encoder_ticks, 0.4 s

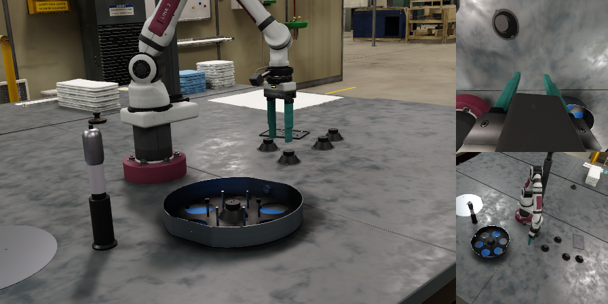R joints -39 23 119 -13 44 -56, 271 211 109, 1 -1 -100, 100 -9 1, 50. Camera 1169 -741 435, -73 63 -27, 66 75 -5
1608,2314,3398,1900,2551,1410,50

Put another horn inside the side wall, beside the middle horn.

1445,2348,3347,1914,2568,1505,50
